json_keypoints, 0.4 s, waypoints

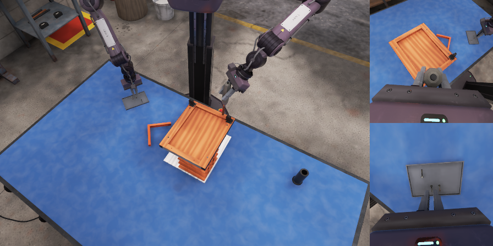R 304 -327 38, 0 0 -100, 62 -78 0, 10. L 465 212 331, 29 -51 -81, -87 -50 0, 29. Base. Camera 1208 247 1186, -54 -16 -83, -23 97 -4
{"right": {"points": [304.5, -326.6, 158.3, 294.9, -315.1, 38.3, 313.5, -338.4, 38.3]}, "left": {"points": [429.6, 273.1, 428.2, 443.6, 199.7, 331.2, 486.0, 224.0, 331.2]}, "base": [0.0, 0.0, 0.000]}

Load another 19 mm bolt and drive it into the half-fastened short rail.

{"right": {"points": [304.2, -327.2, 158.0, 294.6, -315.5, 38.0, 313.2, -338.9, 38.0]}, "left": {"points": [429.9, 272.1, 420.8, 456.8, 205.7, 323.9, 474.3, 215.7, 324.0]}, "base": [0.0, -0.1, 0.000]}
